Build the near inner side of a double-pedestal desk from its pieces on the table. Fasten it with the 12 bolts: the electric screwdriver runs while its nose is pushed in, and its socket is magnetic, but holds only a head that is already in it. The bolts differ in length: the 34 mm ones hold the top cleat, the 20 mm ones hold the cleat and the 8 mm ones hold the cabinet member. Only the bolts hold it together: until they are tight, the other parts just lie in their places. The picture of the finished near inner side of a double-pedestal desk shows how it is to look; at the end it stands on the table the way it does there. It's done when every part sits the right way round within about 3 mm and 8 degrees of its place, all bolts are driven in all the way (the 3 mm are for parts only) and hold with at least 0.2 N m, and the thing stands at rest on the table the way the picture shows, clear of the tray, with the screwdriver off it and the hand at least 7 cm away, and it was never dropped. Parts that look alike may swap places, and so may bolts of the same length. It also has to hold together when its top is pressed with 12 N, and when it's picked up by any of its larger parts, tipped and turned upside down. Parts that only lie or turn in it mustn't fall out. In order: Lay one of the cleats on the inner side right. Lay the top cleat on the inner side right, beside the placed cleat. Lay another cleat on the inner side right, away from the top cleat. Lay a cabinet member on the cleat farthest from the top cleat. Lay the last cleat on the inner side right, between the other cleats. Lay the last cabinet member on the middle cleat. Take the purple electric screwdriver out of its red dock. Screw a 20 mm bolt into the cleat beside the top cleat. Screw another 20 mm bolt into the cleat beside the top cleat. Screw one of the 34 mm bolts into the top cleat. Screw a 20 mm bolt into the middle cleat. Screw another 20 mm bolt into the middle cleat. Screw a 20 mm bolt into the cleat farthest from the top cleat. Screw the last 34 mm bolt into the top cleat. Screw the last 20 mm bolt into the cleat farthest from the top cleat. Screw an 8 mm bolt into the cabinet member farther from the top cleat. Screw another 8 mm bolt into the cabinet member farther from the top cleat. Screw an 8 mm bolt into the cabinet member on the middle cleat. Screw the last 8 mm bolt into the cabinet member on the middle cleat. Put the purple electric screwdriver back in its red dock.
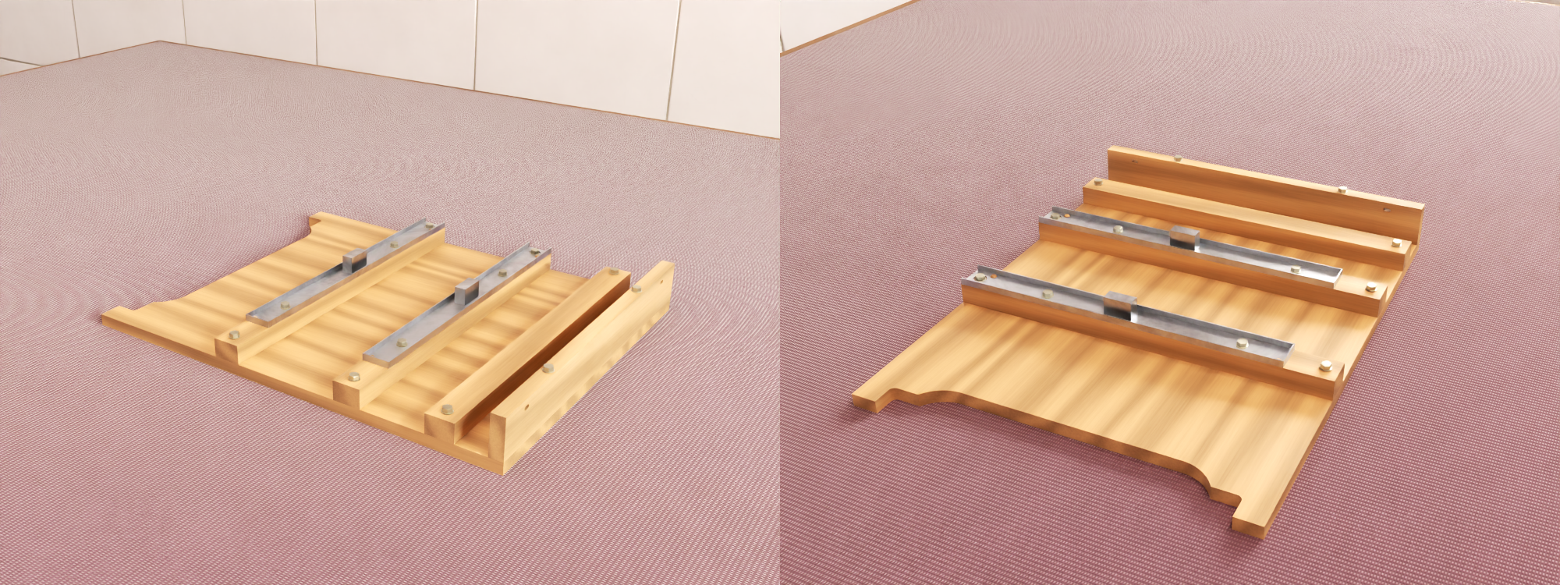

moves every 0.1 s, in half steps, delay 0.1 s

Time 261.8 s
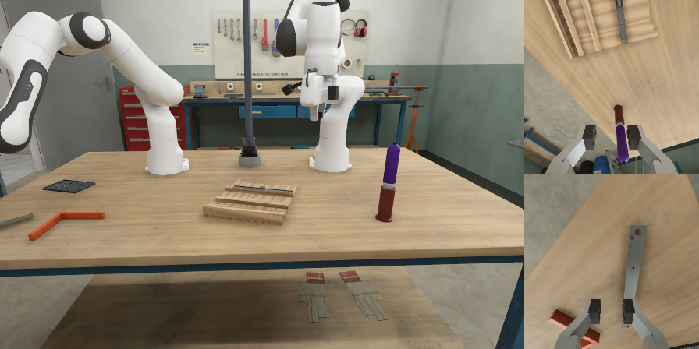C520 R317594422500600500425500566024e359477511 L543537465500600500547500588035e562444576

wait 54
R500500500500500500506
R496504499
R488508502
R479516505
R471520508
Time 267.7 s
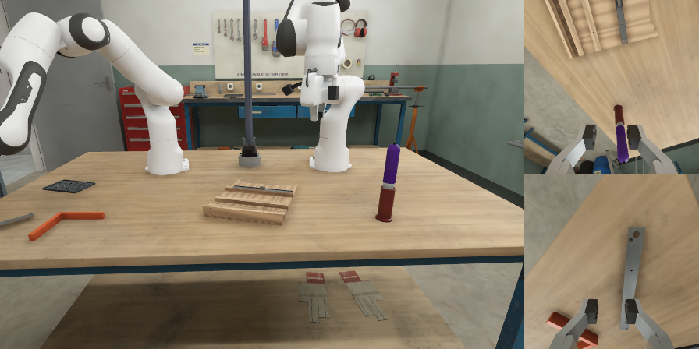C520 R314595422500600500425500566030e357479510 L543537465500600500547500588035e562444576

R469530508
R469536508
R479536505
R488530502
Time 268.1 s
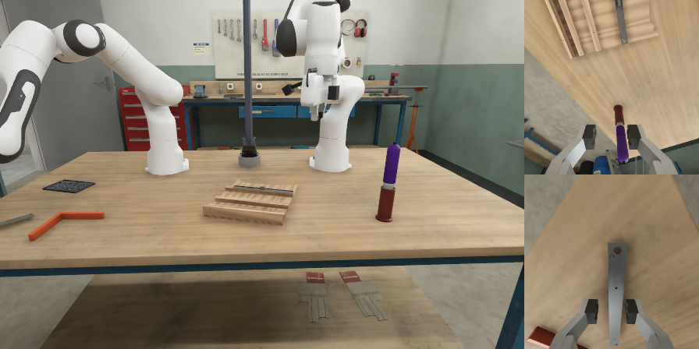C520 R308602424500600500425500566030e354484509 L543537465500600500547500588035e562444576

R496524499
R498520501
R501514502
R502508499500500500470
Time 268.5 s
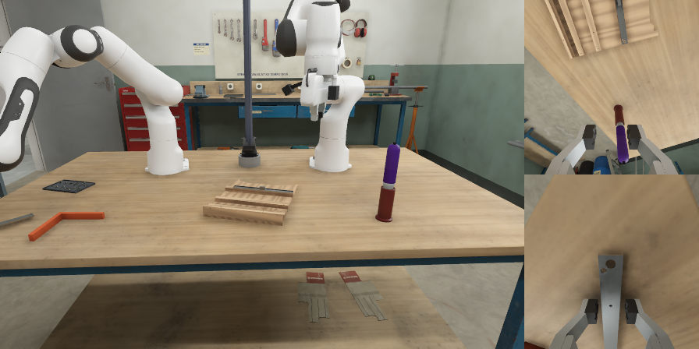C520 R308606424500600500425500566030e353486508 L543537465500600500547500588035e562444576

R499502498
R500502500
hold
hold
